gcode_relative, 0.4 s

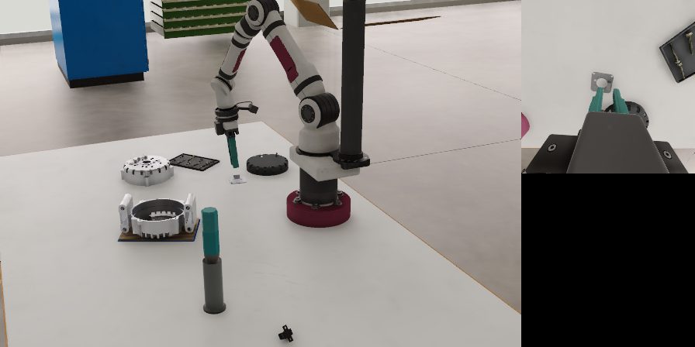R 120 -336 814, -10 1 -99, -11 -99 0, 18. Camera 748 1583 1561, -32 -87 -36, -93 36 -2

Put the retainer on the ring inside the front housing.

G91 G1 X-0.2 Y-1.2 Z-0.9 A0.0 B0.1 C-3.1 S17.9
